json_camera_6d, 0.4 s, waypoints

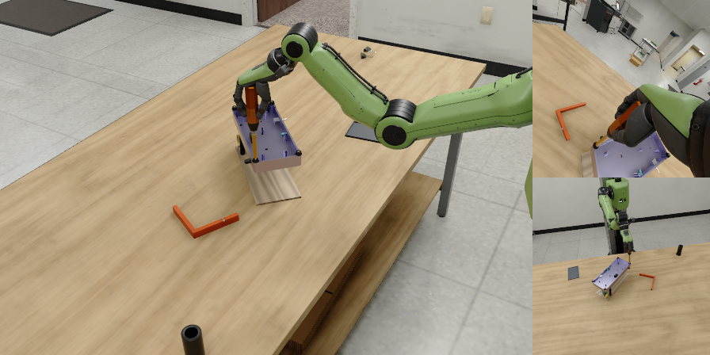R -33 -159 1339, -3 80 59, -90 -28 34, 21, tips 16 30 124, 24 64 125, 6 67 125, -10 43 56. Base. Camera 937, -4 -81 -58
{"arm": {"position": [-0.033, -0.159, 1.339], "rotation": [-0.443, 0.522, -0.729, -0.896, -0.283, 0.342], "gripper": 0.021, "thumb": [0.016, 0.030, 0.124], "index": [0.024, 0.064, 0.125], "middle": [0.006, 0.067, 0.125], "ring": [-0.010, 0.043, 0.056]}, "base": [0.000, 0.000, 0.000]}

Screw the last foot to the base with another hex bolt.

{"arm": {"position": [-0.033, -0.158, 1.338], "rotation": [-0.442, 0.521, -0.731, -0.897, -0.283, 0.340], "gripper": 0.006, "thumb": [0.016, 0.051, 0.117], "index": [0.024, 0.059, 0.123], "middle": [0.006, 0.054, 0.120], "ring": [-0.010, 0.042, 0.056]}, "base": [0.000, 0.000, 0.000]}
